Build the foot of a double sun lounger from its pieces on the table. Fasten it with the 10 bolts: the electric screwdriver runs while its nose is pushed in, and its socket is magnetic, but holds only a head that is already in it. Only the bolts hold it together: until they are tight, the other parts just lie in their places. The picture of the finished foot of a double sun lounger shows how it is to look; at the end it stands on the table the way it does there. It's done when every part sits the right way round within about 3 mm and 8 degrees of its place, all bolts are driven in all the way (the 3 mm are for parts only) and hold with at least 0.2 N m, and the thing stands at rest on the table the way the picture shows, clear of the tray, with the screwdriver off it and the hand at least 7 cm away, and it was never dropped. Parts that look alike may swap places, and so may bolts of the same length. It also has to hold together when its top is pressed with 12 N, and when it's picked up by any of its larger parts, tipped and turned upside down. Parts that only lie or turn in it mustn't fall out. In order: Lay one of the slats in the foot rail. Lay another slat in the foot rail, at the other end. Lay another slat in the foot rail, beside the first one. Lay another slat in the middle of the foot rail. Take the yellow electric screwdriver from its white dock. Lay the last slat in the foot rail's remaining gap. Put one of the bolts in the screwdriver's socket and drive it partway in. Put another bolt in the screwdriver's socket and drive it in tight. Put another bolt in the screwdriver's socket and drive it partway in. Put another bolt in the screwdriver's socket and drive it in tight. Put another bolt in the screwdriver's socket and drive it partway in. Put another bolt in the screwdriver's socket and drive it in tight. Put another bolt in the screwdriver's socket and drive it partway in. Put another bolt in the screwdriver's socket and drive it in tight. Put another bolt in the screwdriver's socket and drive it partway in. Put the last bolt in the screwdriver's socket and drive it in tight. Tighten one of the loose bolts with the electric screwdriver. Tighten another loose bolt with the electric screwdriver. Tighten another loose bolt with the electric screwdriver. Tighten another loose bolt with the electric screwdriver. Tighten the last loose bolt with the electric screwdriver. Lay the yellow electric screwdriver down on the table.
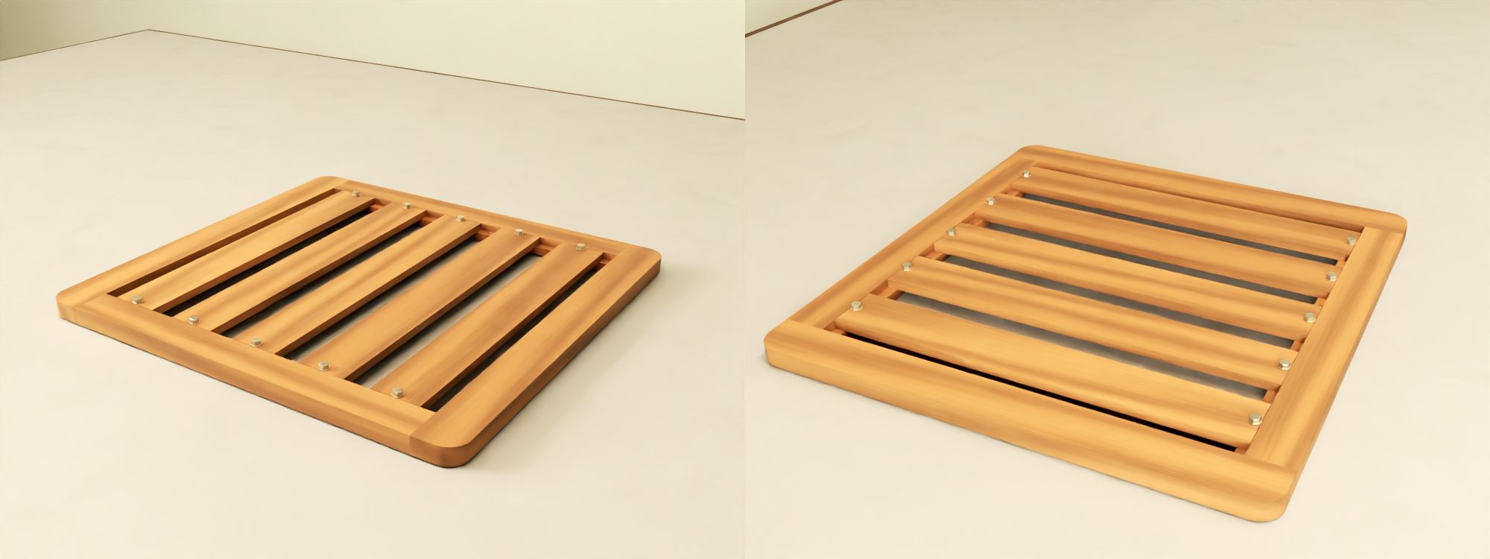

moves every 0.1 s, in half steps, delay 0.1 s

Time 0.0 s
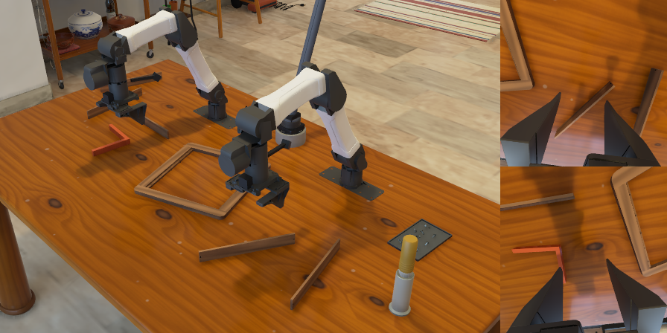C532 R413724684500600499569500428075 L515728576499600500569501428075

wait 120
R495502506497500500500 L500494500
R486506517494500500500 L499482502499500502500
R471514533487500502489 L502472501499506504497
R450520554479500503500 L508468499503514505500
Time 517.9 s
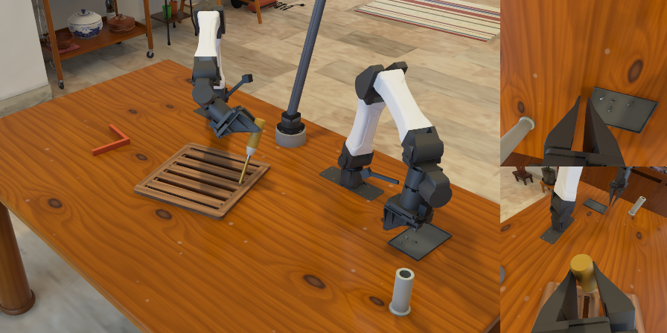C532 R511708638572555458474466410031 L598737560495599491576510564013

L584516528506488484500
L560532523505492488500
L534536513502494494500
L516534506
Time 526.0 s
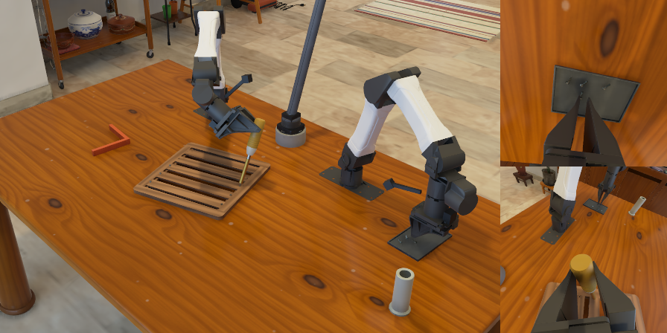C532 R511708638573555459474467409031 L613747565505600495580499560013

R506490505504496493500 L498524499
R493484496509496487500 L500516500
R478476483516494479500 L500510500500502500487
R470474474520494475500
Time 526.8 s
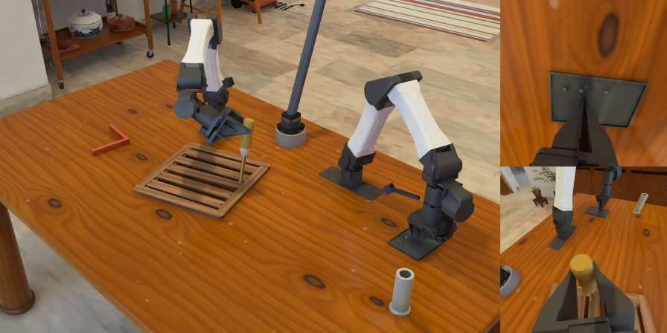C532 R503705632583547470473488405031 L613751564505600495583499555001

R480482496489496482500
R490486505
R498494506
R502498504495498496500
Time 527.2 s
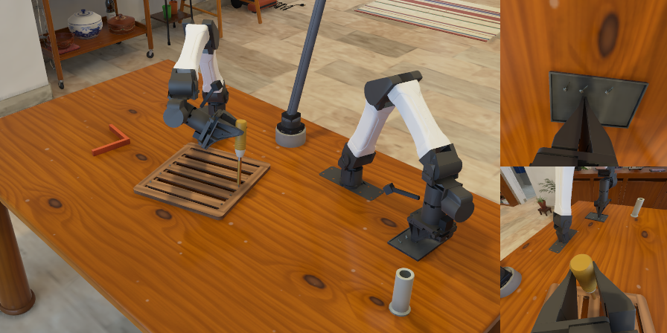C532 R500705631586541471473489404031 L613751564505600495583499555001

R500500503497500497500
R502500504500500497500
R505500507504498498500
R500500500510500495500
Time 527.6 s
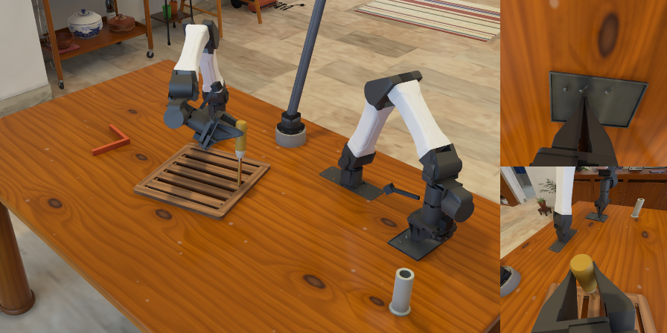C532 R500705631586541471473489404031 L613751564505600495583499555001

R492498491515500492500
R489496480519500490500
R485494474519500490500
R490496481
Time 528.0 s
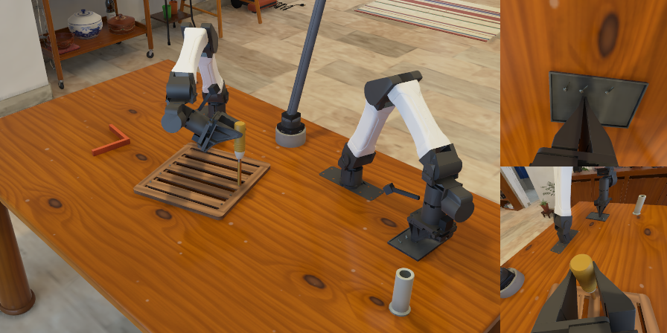C532 R498705628588541474473498404031 L613751564505600495583499555001

hold
R498496499
hold
hold
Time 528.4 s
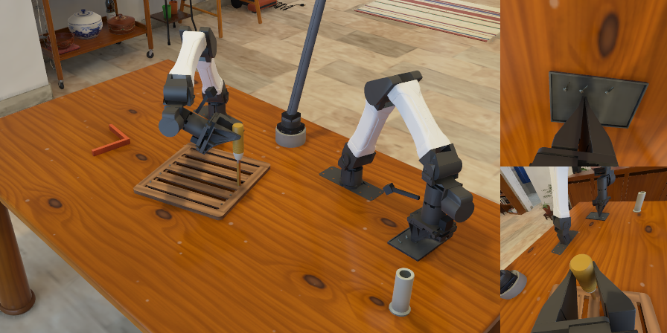C532 R498705627588540475473500404031 L613751564505600495583499555001

hold
hold
hold
hold
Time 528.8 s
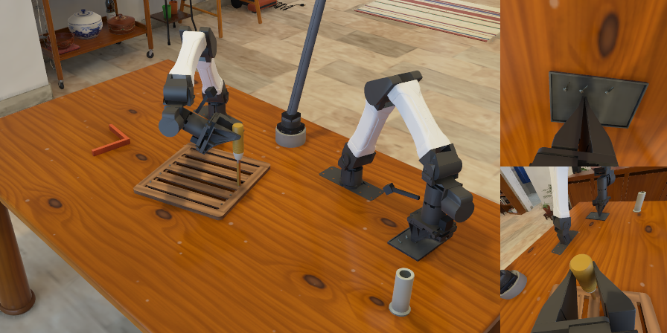C532 R497705627588540475473500404031 L613751564505600495583499555001

hold
hold
hold
hold
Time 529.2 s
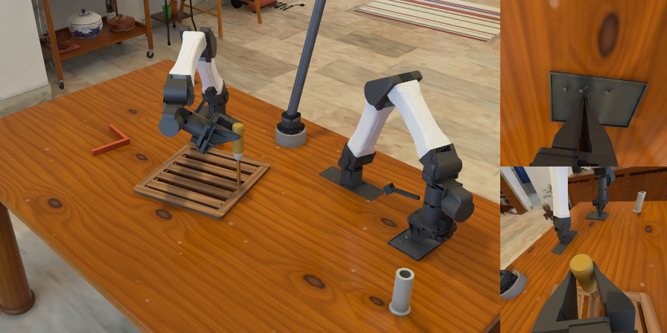C532 R497705627588540475473500404031 L613751564505600495583499555001

hold
hold
hold
hold
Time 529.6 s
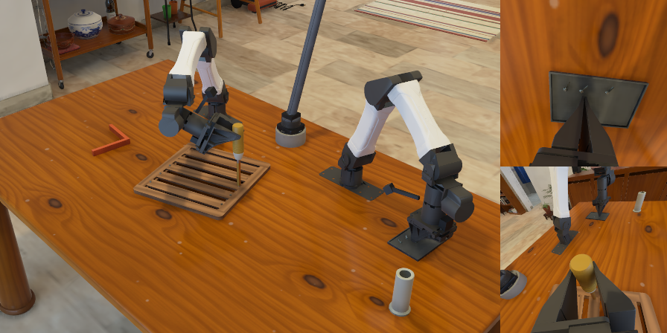C532 R497705627588540475473500404031 L613751564505600495583499555001

hold
hold
hold
hold
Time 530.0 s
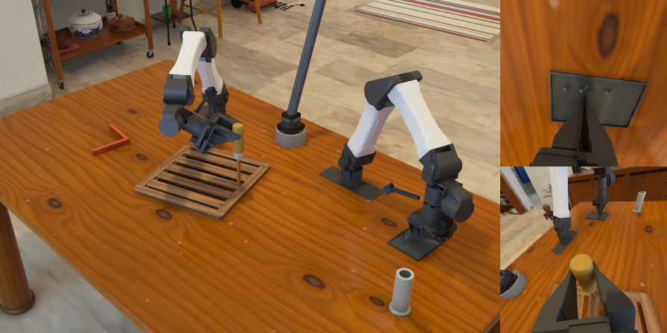C532 R497705627588540475473500404031 L613751564505600495583499555001

hold
hold
hold
hold
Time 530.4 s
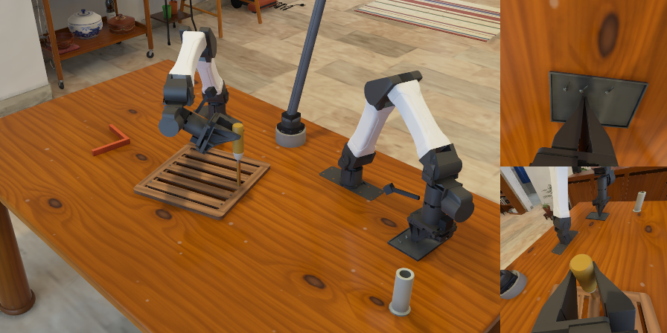C532 R497705627588540475473500404031 L613751564505600495583499555001

hold
hold
hold
hold
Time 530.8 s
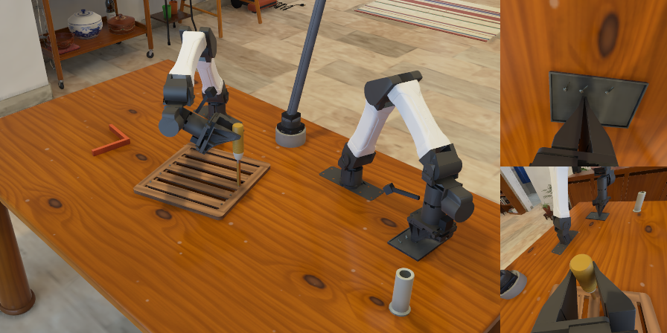C532 R497705627588540475473500404031 L613751564505600495583499555001

hold
hold
hold
hold
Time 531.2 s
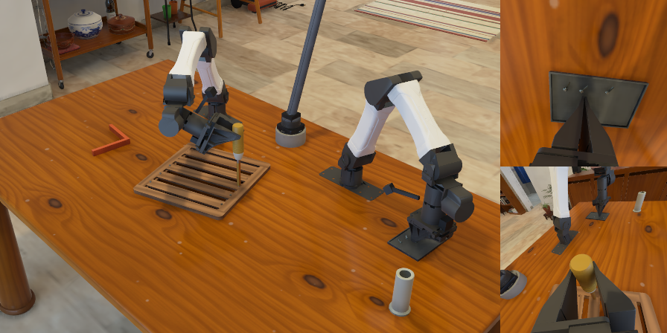C532 R497705627588540475473500404031 L613751564505600495583499555001

hold
hold
hold
hold
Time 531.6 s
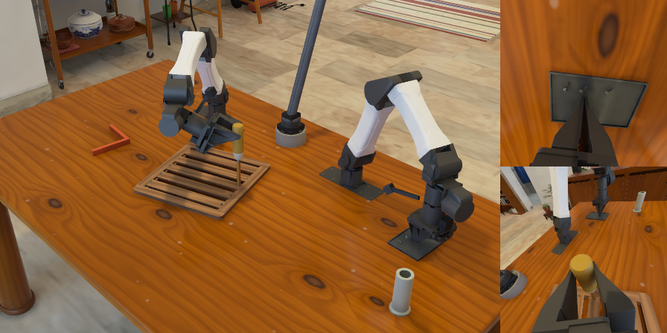C532 R497705627588540475473500404031 L613751564505600495583499555001

hold
hold
hold
hold
hold
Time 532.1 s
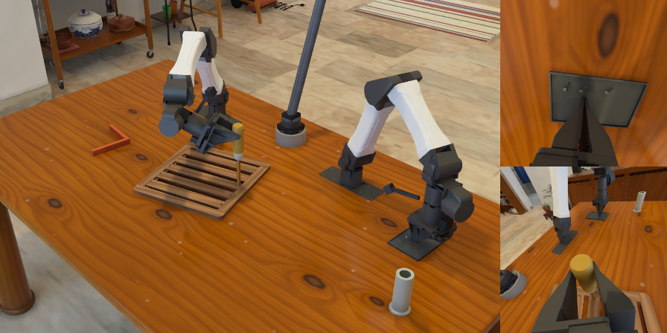C532 R497705627588540475473500404031 L613751564505600495583499555001

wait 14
R499498502
R498506499503500500500 L500500500500500500500
R497514497505502504500 L499494502500496500500
R497526497506502508500 L497490503500480500500
R494536498508502512500 L496488505497460500500
R491544498510504516500 L497488503496438502500
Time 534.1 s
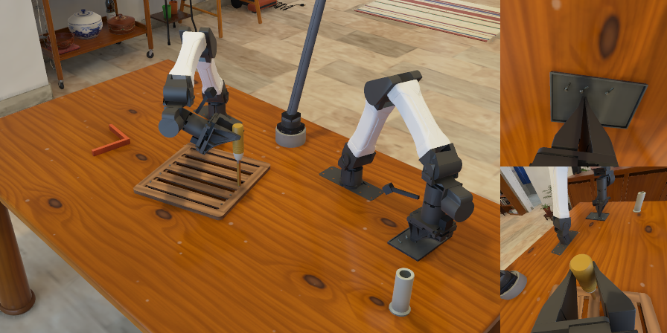C532 R497706626588540475473501404031 L613751565505600495581499559001

R490548499511504518500 L500492500495422503500
R490548499 L503496500495414503500
L506498500495410503500
R492546501 L510496498495412503500
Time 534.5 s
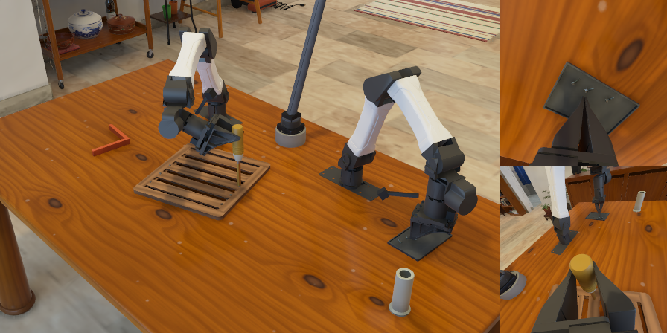C532 R497707626588541475472501404031 L612749565506600494540503592001

L512498495495416503500
L512502495496432502500
L508508497497454500500
L507512498499476502500
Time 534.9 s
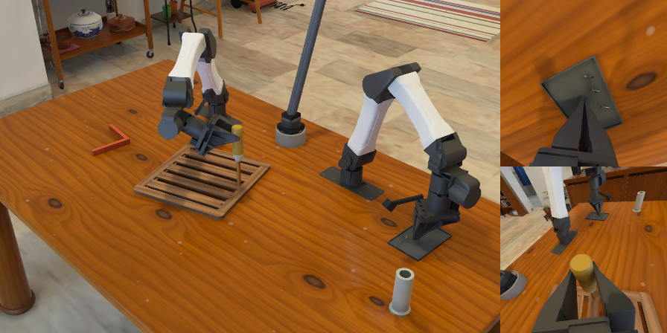C532 R497707626588540475472501404031 L614749564506600495496506600001

L503514500
L501510498500496500500
L501506498500498500514
R493546499 L501504498500498500511
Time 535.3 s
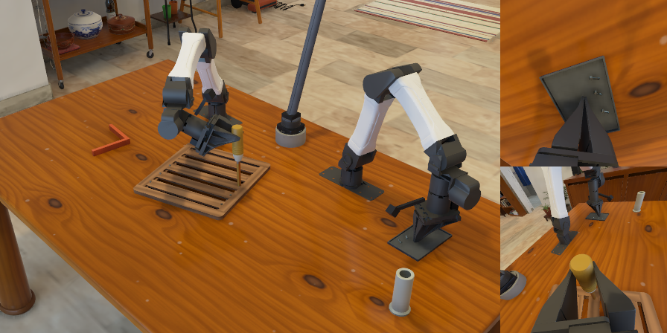C532 R497707626588540475472501404031 L614751564506600495485506599001

hold
hold
hold
R492546501 L506502490
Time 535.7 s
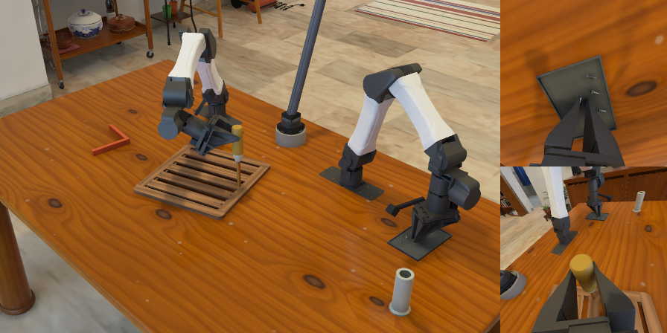C532 R497707626588540475472501404031 L614751565505600497485504599012

L505500491
L505494491
L504484493497500497500
R492546501 L498476496497512497500
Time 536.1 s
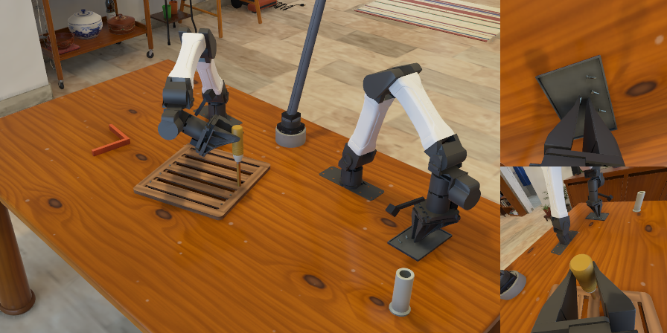C532 R497707626588540475472501404031 L614750565505600496485505599012

L492476503500528497500
L485486514503552497500
R492546501511504520500 L484494521503572497500
L487498524504584495500
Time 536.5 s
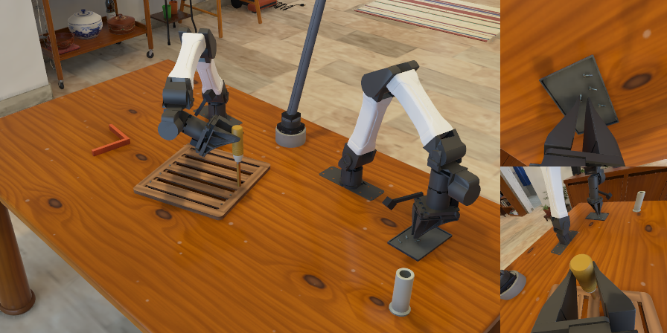C532 R497708626588540475472501404031 L613747566506600495502505600012

L490498523504588495500
L494498522504588495500
R492546501 L497500521504590495500
R492548501 L501500517504590495500
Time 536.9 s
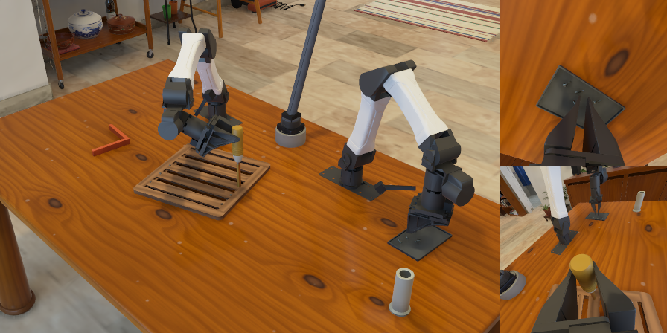C532 R497708626588540475472501404031 L611747570506600494554502584012

L505500512504590495500
L508498509504588495500
R490548499 L509498505504588495500
L511498499504588495500
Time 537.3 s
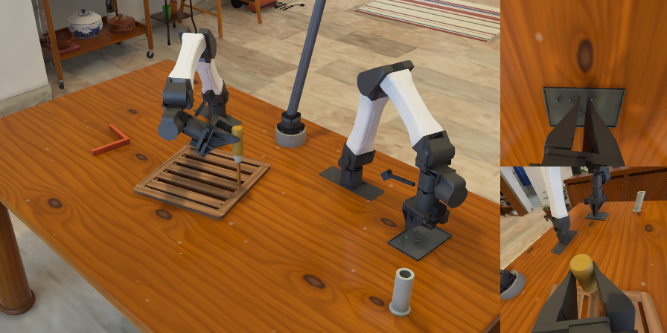C532 R497708626588540475472501404031 L612747573505600494594497534012

L512500495504590495500
L511500491504590495500
L511500488504588495500
R492548501 L509500484504588495500
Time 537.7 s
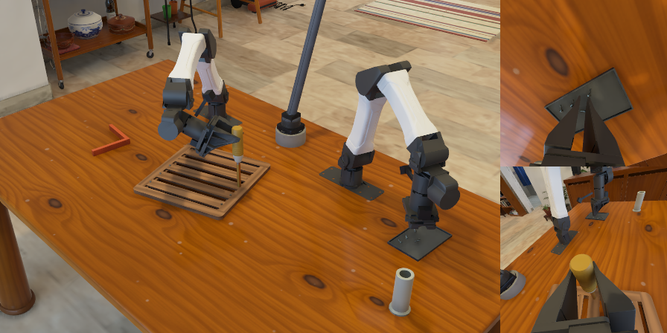C532 R497708626588540475472501404031 L614747573505600494597494477012

L507500480502588494500
R492548501 L505500476502588494500
L504500471504590495500
L501500469504590495500
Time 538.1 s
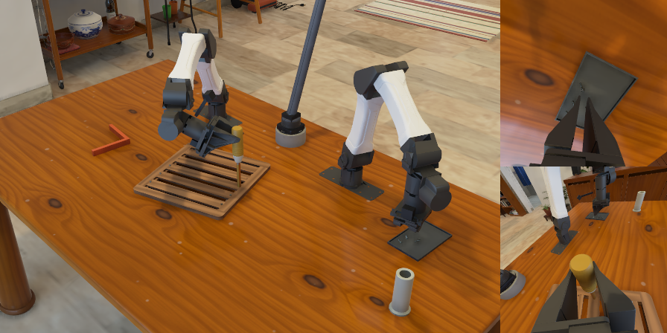C532 R497708626588540475472501404031 L615747570505600494574492433012

L496500468502586494500
R492548501 L492498472501572496500
L493496478503554497500
R491538498511504518500 L495496488501532498500
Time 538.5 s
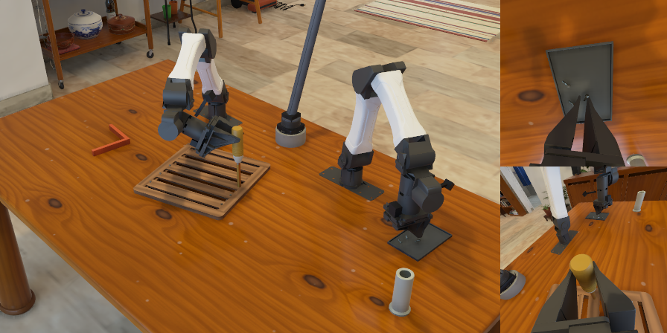C532 R497708626588540475472501404031 L614747564505600494524493403012

R493528499508502515500
R496516499505502510500 L498498499
R498506499503502505500 L498500499500502500500
R498500499502500501500
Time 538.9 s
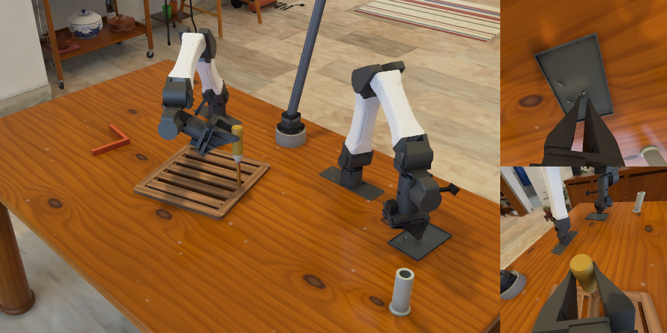C532 R497707626589539475473501404031 L614747562505600494515493401012

R498496499500500500500
R500496500498500499500
hold
hold
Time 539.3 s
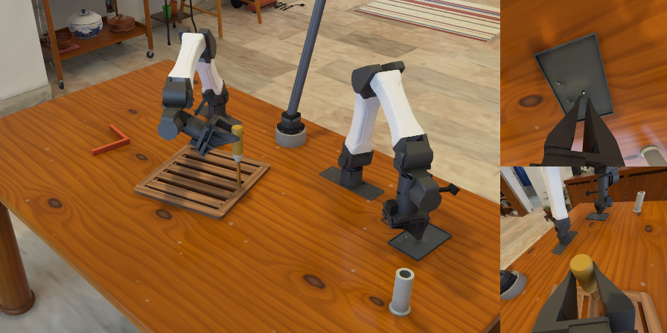C532 R497706626589539475472501404031 L614747562505600494515493401012

hold
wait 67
R500498503496500499500 L498504499500496500500
R502498507490500499500 L496512499500490503500
R503500518483498501500 L496518499500488503500
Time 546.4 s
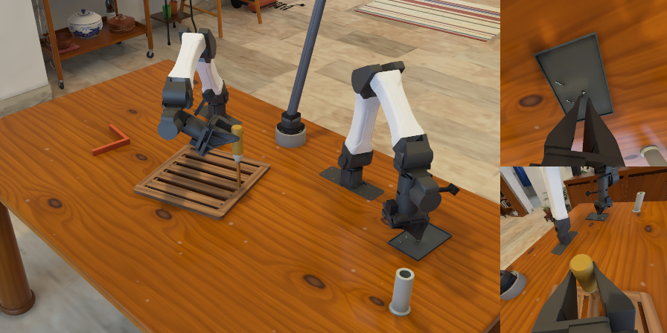C532 R497706627589538475472500404031 L614747562504600494516493402012

R504502532473498503500 L496522499499490502500
R506506545465498504500 L497520497
R506508551461498506500 L498514499499498502488
R506510553461498506500 L498508499
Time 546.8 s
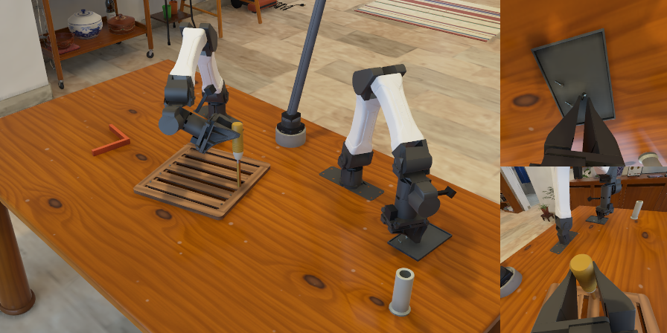C532 R498707633589535469473485405031 L613750562504600494522493403012

R508510555459498507500
R508508549464498505500
R507502541468498504500
R508494531476496500500
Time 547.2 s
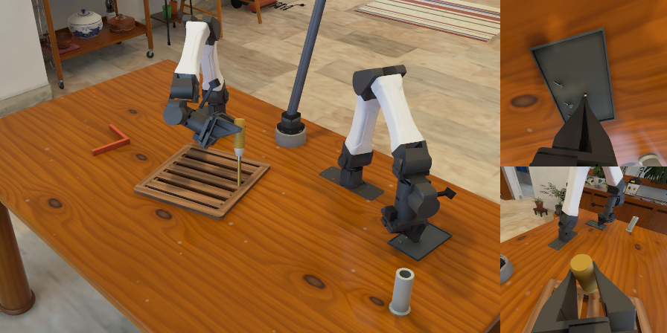C532 R499709642587531462474464411031 L613751562504600494522493403000

R506486524
R504472517
R504456514493494496500
R504444522493492499500
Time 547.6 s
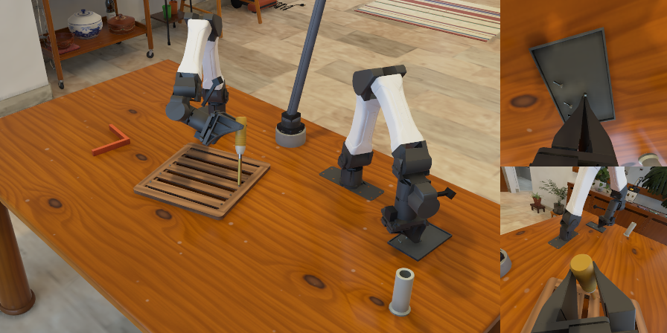C532 R500708645587530460475458413031 L613751562504600494522493403001

R507434538492488503500
R508426558493484505500
R509424574492480506500
R511430573493482505500
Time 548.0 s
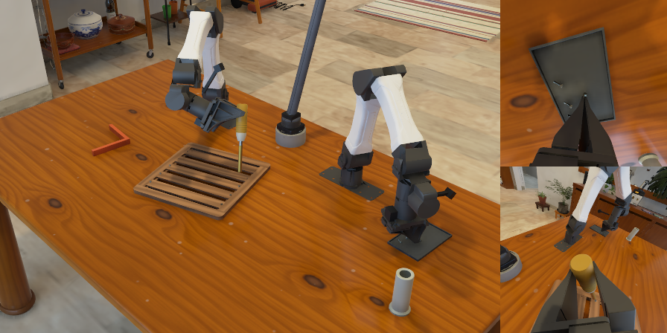C532 R501698653588533466482456412031 L613751562504600494522493403001

R508440558493486502500
R507456535
R502472515495496496500
hold
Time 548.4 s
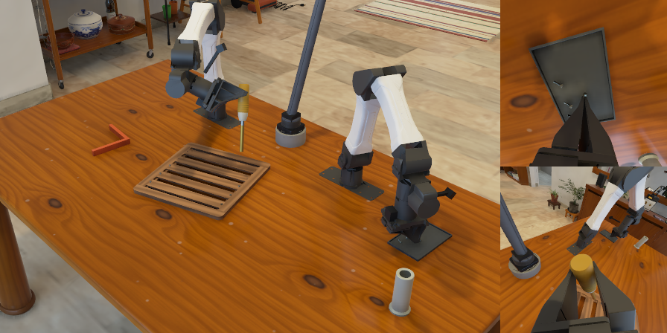C532 R502690662589536472491455411031 L613751562504600494522493403001

R502486501
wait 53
L497498500
L497490500
L494472500
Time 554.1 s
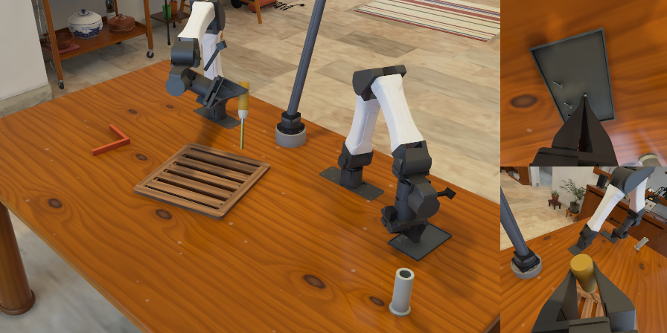C532 R502690663589536472491455411031 L613750562504600494522493403001

L489454498500496503500
L467456495498488509500
L439468494495480514500
L412492495496472520500
